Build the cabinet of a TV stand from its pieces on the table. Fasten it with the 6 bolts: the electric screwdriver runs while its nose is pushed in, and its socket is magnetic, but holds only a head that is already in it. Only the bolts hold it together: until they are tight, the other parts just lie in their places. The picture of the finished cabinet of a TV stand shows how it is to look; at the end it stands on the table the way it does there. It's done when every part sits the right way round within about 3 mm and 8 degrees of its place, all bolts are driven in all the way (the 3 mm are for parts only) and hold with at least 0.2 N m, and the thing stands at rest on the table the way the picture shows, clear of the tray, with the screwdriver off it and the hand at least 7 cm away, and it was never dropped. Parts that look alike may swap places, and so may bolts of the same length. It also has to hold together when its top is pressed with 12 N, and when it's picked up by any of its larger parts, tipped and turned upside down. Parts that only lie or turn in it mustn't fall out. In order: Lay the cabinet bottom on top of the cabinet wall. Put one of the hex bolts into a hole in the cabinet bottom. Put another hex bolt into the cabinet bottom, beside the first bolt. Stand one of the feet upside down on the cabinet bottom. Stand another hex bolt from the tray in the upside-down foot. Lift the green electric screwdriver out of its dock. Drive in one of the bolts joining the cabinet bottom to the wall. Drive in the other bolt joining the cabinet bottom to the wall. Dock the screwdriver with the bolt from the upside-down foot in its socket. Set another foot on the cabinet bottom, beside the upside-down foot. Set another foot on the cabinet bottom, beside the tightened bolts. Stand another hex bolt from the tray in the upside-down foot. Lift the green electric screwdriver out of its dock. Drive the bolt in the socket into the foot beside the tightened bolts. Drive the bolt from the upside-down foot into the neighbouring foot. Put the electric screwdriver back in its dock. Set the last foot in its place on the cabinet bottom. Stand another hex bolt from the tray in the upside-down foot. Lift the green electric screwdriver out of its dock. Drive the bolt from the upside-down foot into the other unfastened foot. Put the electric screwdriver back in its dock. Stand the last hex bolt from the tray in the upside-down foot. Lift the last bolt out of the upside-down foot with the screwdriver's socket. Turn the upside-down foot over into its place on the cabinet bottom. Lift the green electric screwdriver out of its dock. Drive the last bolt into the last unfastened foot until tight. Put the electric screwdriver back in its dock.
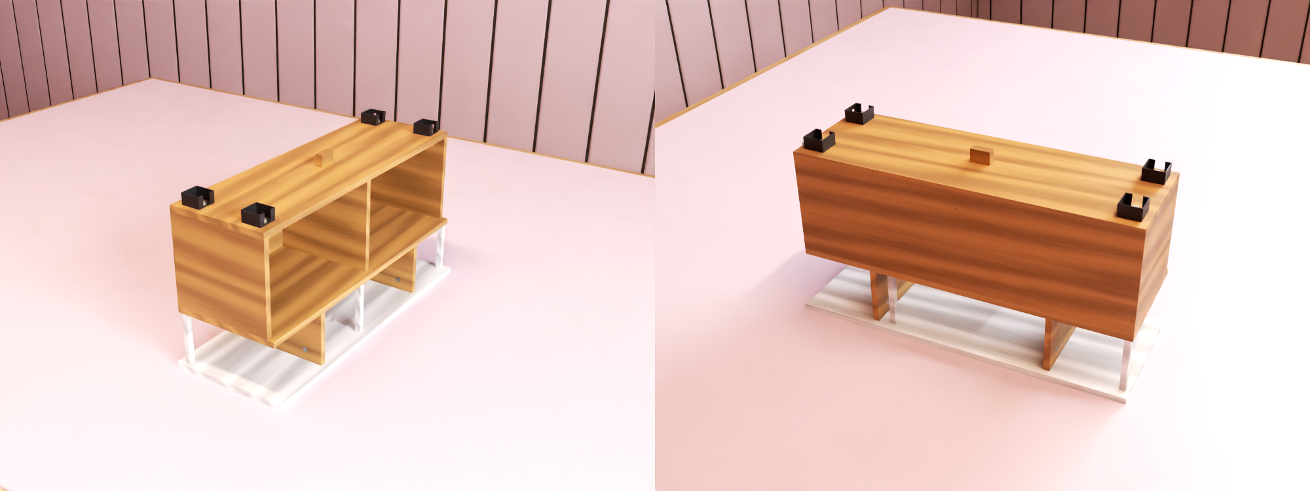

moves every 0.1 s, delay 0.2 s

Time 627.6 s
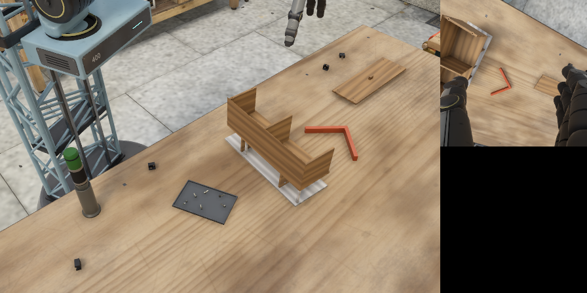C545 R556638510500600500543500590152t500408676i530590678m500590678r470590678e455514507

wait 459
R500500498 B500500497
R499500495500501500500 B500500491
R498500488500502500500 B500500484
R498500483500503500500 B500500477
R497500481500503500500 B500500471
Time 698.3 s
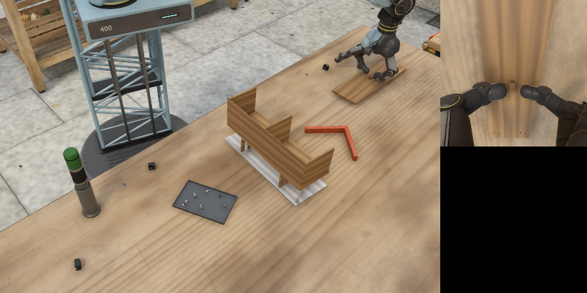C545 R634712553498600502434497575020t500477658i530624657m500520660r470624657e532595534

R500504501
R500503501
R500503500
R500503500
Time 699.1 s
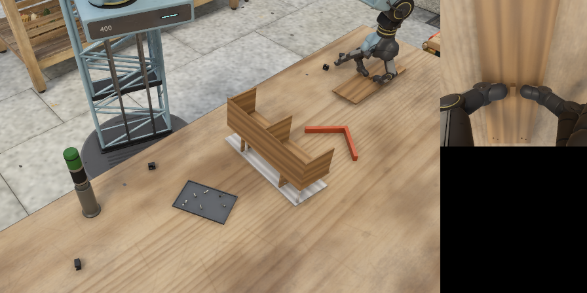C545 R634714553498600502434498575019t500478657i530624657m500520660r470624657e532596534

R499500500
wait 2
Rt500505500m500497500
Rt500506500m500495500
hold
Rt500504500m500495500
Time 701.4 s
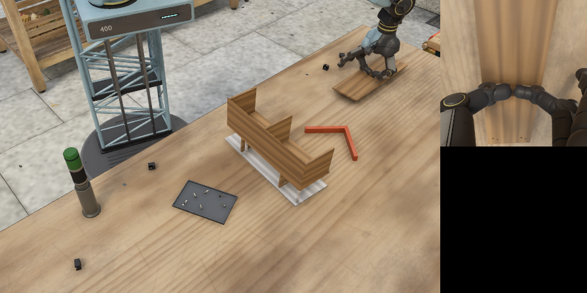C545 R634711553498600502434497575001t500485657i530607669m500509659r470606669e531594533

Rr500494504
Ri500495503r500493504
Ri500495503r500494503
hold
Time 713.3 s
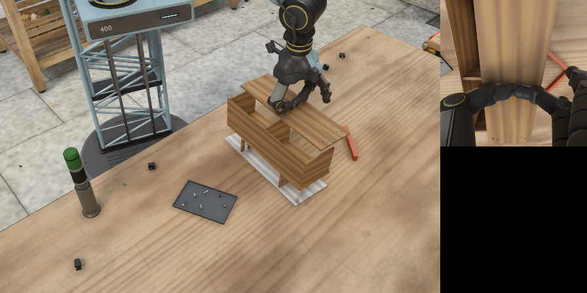C545 R549671461505600504581494558001t500485657i530595676m500509659r470595676e465531502

R490505493
R488506492
R487506492499501500500
R488506493
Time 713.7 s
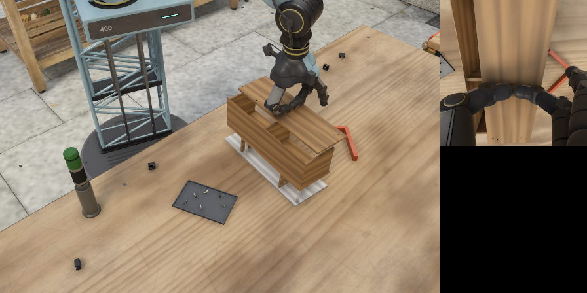C545 R546673459505600504581494558001t500485657i530595676m500509659r470595676e464531500

R491505494
R493504495
R494503496
R496502498
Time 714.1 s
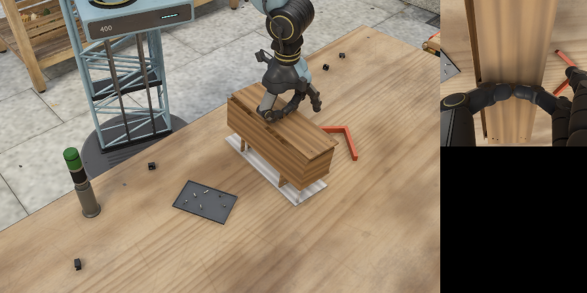C545 R541676456505600503582494558001t500485657i530595676m500509659r470595676e462532499

R498501498
R499501499
hold
hold
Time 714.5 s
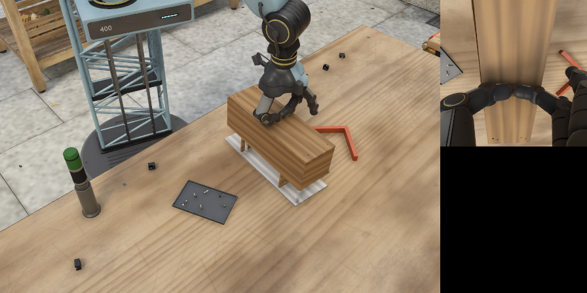C545 R540677455505600503582494557001t500485657i530595676m500509659r470595676e462532498

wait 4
R499500500500499500500
hold
hold
R499500500
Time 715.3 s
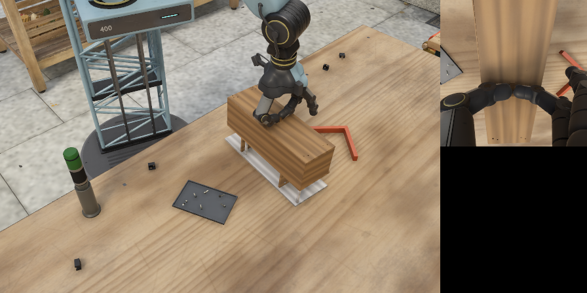C545 R539677455505600503581494558001t500485657i530595676m500509659r470595676e462532498

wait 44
Rt500510494m500483489
Rt500504498m500493496
Rt500499500m500499500
Rm500501500
Rt500498500i500502499m500502500r500502499
Rt500498500m500503500
R500500500t500496500m500504500
Rt500493500i500511494m500508500r500511494
Rt500493500i500517490m500508500r500517490
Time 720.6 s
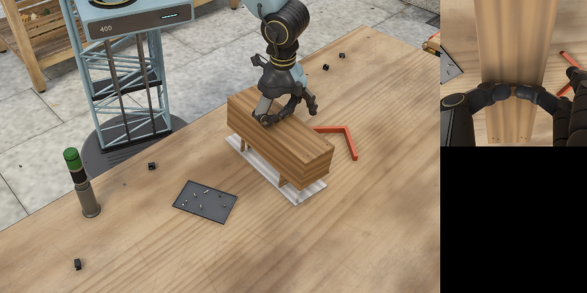C545 R539677454505600503581494558006t500483657i530596676m500512660r470596675e462532498

Rt500494501i500517490r500516490
Rt500495501i500516489r500515490
Ri500512491r500511492
Rt500497501i500510492r500509493
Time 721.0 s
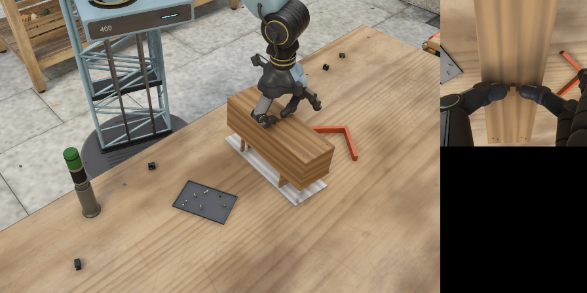C545 R539677454505600503581494558019t500477657i530614665m500520660r470613665e462532498

Rr500507495
R500501500501500499500
Rr500503498
Rt500499502
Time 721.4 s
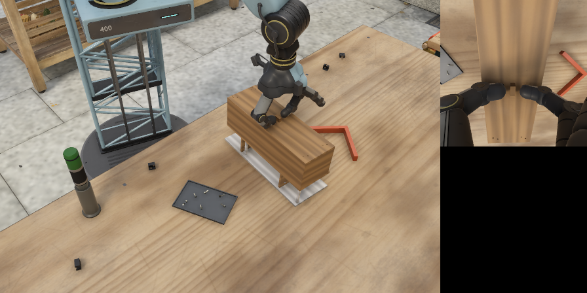C545 R539677455505600503581494558022t500475657i530624658m500520660r470624658e461532498

R500501500500500500500
hold
hold
hold
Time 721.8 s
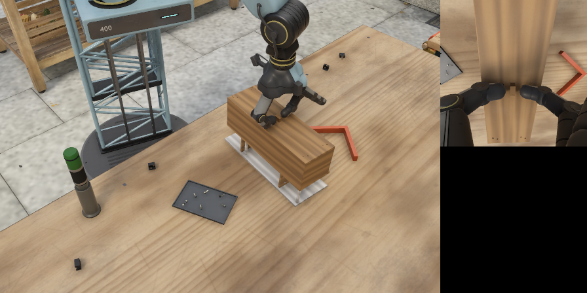C545 R539677455505600504581494558021t500475658i530624657m500520660r470625657e461532498

hold
hold
hold
Rt500499501
hold
hold
hold
Rt500500501
hold
hold
R500501500
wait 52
R500496500
R499489499t500501500
R492484495500503500500t500505500m500496501
R483484490500506500500t500506499
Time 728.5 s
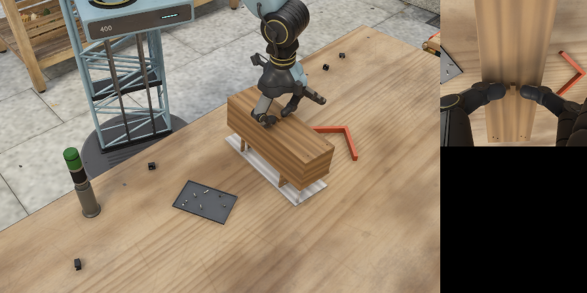C545 R539676454505600504581494558021t500475658i530624657m500520660r470625657e461532498

R473488483500511500500m500495500
R466492479500517501500t500504500
R462495476500521501500t500501499m500496498
R463497476500523501500t500505496i500495504m500489494r500497503
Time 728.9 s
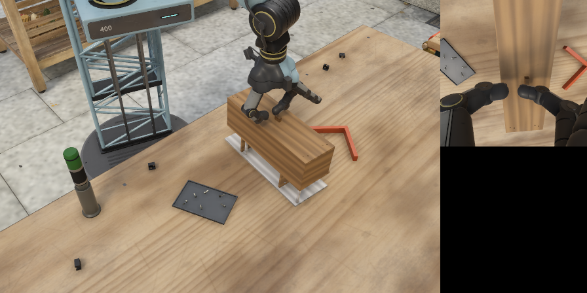C545 R531670450505600503587494549012t500481658i530624657m500516660r470625657e456528500

R463501477500523501500t500510494i500493506m500482490r500493506
R464504478500523501500i500492506m500485492r500491508
R465507479500523501500t500499503i500504497m500508505r500502498
R466511479500524501500t500497503
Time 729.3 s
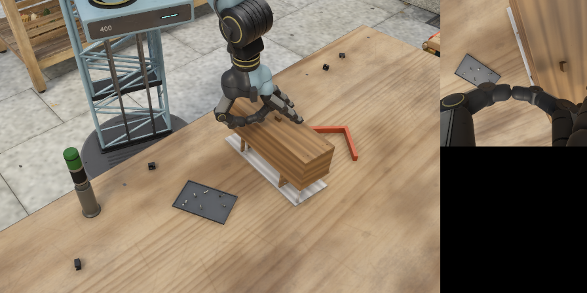C545 R514670439505600501599495514000t500486655i530618662m500505654r470619662e450525501

R468518481500524501500r500505496
R472524483500523501500r500505496
R477530485499523501500r500504496
R481534488499523501500
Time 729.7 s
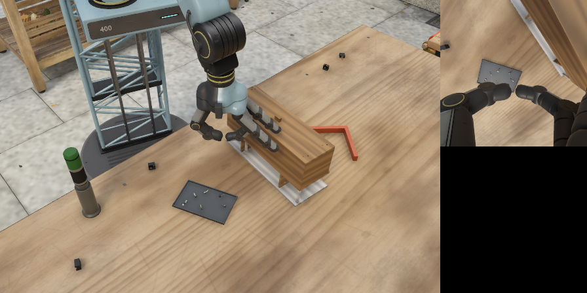C545 R502675432504600500599496484006t500484657i530625657m500513660r470621660e449526499

R485537491499523501500
R489539493499523500500r500504496
R492539495499521500500
R493539495500519500500
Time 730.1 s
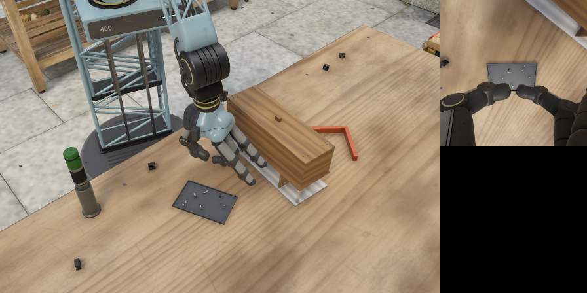C545 R494691427503600498586497449008t500483658i530625657m500514660r470621660e454534492

R495536496500514500500
R496532496499508500500
R497524498499503500500
R498517499
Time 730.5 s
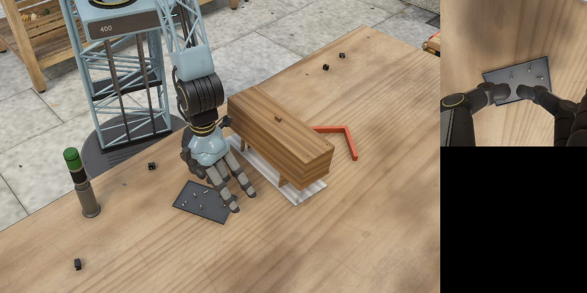C545 R492707425502600498573497432008t500483658i530625657m500514660r470621660e460543485

R499510500500501500500
hold
hold
R499499500
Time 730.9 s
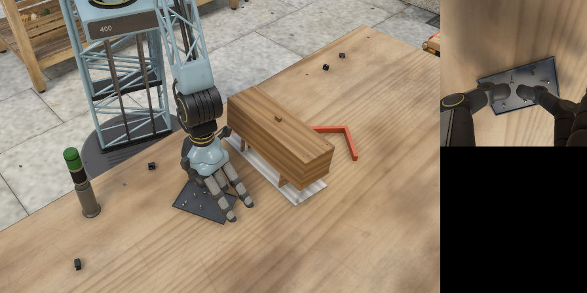C545 R492711425502600498572497431008t500483658i530625657m500514660r470621660e461546483

hold
hold
hold
hold
hold
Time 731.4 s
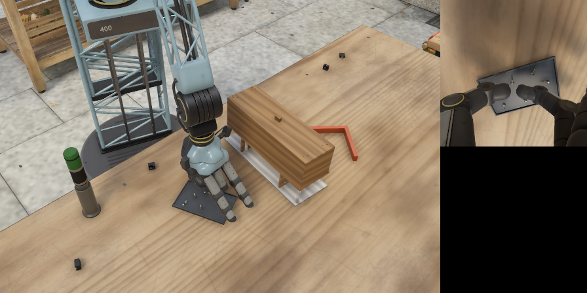C545 R492711425502600498572497431008t500483658i530625657m500514660r470621660e461546483

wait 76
R500501500500499500500
R500503500500497500500
R500506500500496500500
R500506500500495500500
R500506500500495500500
R501505500
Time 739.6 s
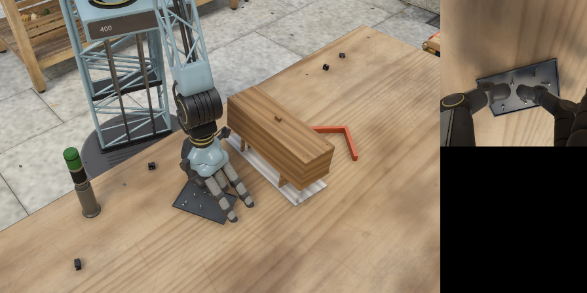C545 R491713425502600498576497435008t500483658i530625657m500514660r470621660e460547482

R501505500
R500504499
R499504499
R499504500
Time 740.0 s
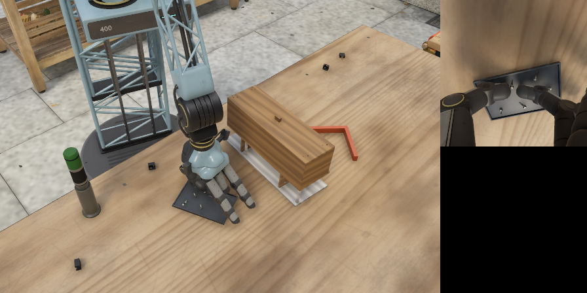C545 R492715425502600498577497437008t500483658i530625657m500514660r470621660e460548481

R500504501
R500504501
R499503500
hold
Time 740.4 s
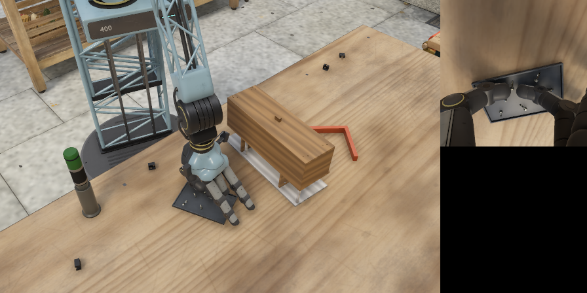C545 R492717425502600498577497437008t500483658i530625657m500514660r470621660e461549480

R500500500
hold
Rt500500501
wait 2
Rt500499501
Rt500502501m500497500r500504497
Rt500505500m500495500
Rm500495500
Rt500504500m500495500
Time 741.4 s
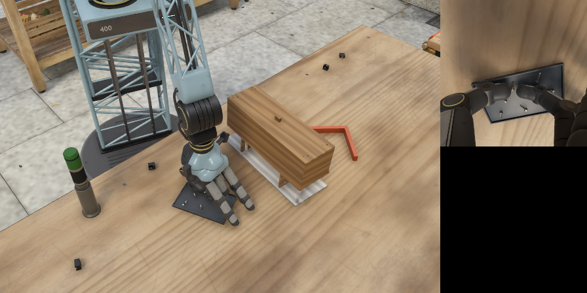C545 R491717425502600498577497437006t500484658i530625657m500513660r470623659e461549480

R500499500t500499500m500499499
R500497500t500500499i500498502m500497498r500496503
R500494500i500496503r500494505
R500491500t500502499i500495504r500493506
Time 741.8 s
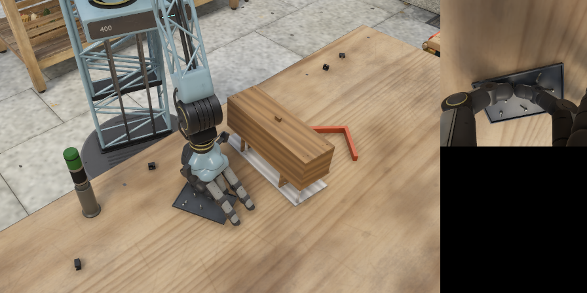C545 R491717425502600498577497437000t500487658i530625657m500510661r470625657e461549480

R500491500i500496503r500494505
Ri500494505r500494504
Ri500494505r500496503
Rr500497502
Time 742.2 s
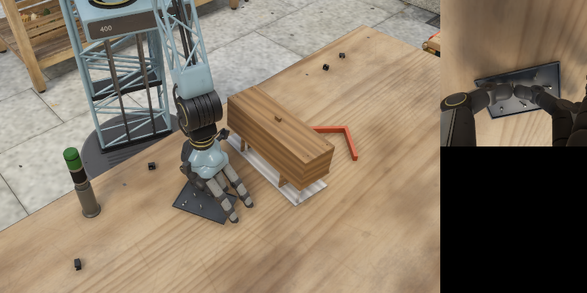C545 R492713425502600498577497437000t500487658i530619661m500510660r470617663e460547482

Ri500498501
hold
hold
Ri500499501
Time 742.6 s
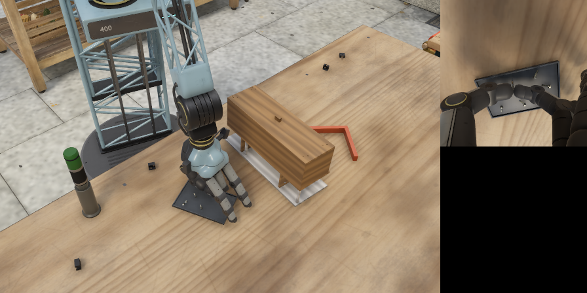C545 R492714425502600498577497437000t500487658i530614666m500510660r470613666e460547481

Ri500499501
R500498500
R500490500
R501480501
R503468502500501500500
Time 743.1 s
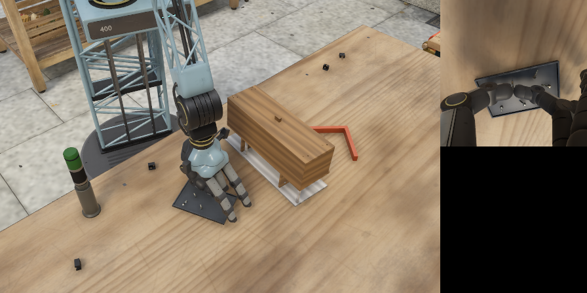C545 R492712425502600498577497437000t500487658i530613666m500510660r470613666e460546482

R506460502500503500500
R510453501500504500500
R513451501501505501500
R517451501501506501500
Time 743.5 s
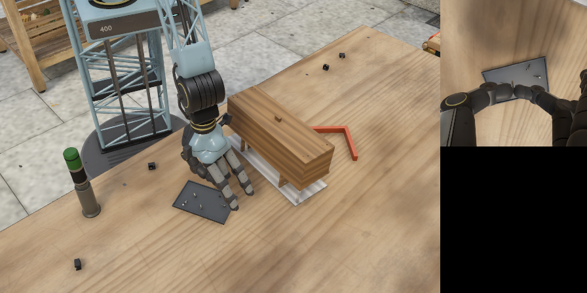C545 R494697425502600497575496434000t500487658i530613666m500510660r470613666e458537490

R521453502501506501500
R528458503500506500500
R535465504500505500500
R543476506501505501500
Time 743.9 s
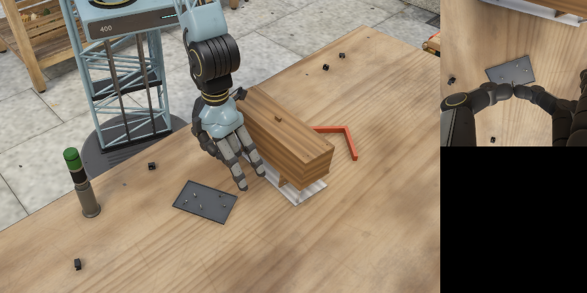C545 R502677426502600497569497428000t500487658i530613666m500510660r470613666e459529500

R548485506501506501500m500498500
R550494507500506500500
R549500507500505500500
R548504508500504500500m500498499
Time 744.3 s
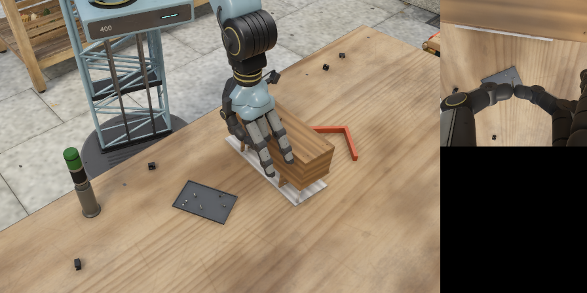C545 R521670428501600498563498422000t500487658i530613666m500510660r470613666e468530504

R545506508500504500500
R534508507
R522509505
R510509501
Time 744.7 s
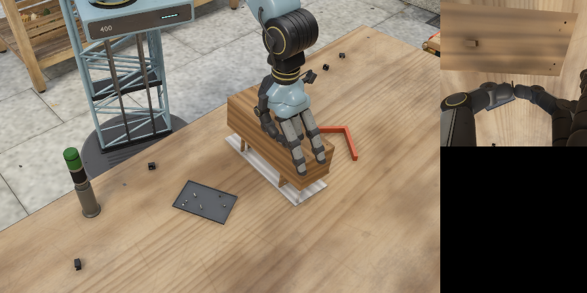C545 R539672431500600498559499419000t500487658i530613666m500510660r470613666e478536505

R503508501
R500505500
hold
hold
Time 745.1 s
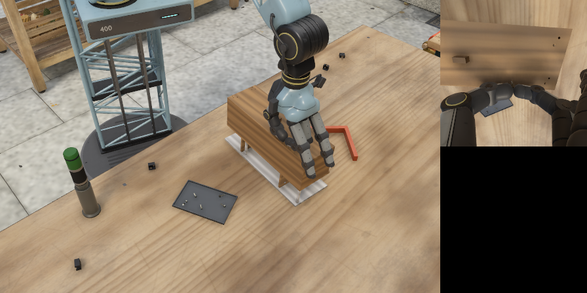C545 R542676432500600498559498419000t500487658i530613666m500510660r470613666e480538504

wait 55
R500500500500502500500
R500500500500506500500
R500500501500509500500
R500500501500510500500
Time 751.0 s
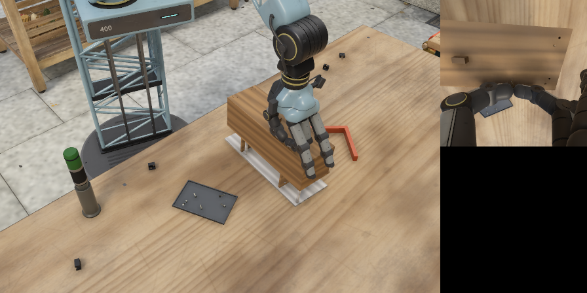C545 R542676432500600498558498419000t500487658i530613666m500510660r470613666e480539504

R499501500499508500500
hold
R500502500500501500500
hold
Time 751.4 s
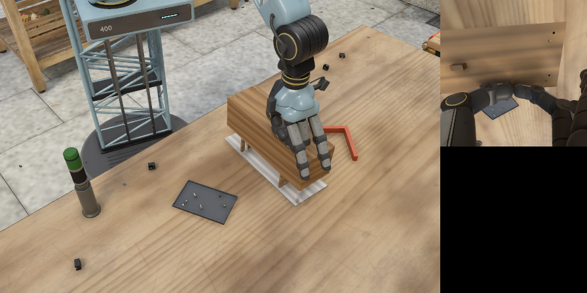C545 R542676432500600497547497412000t500487658i530613666m500510660r470613666e482539506

Rt500501499m500499499
Rt500501500m500499500
Rt500499500m500501500
hold
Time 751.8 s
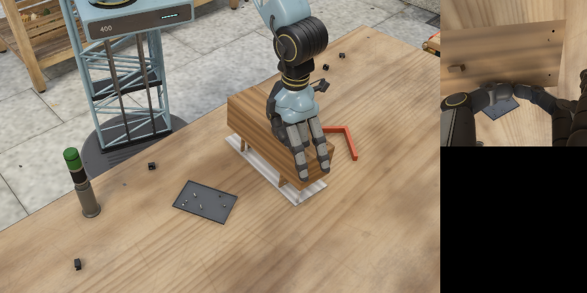C545 R542676432500600498547498412000t500487658i530613666m500510660r470613666e482539505

Rt500498500m500502500
Rt500497500i500503498m500504500r500503498
Ri500507495m500504500r500507495
Ri500509493r500509493
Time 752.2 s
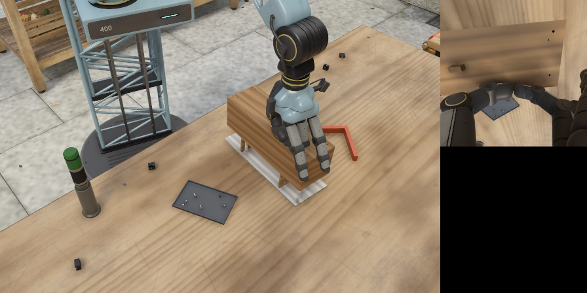C545 R542676432500600497547498412002t500486658i530613666m500511660r470613666e482539505

Ri500507494r500508494
Ri500504496
Ri500503497r500503497
Ri500505496
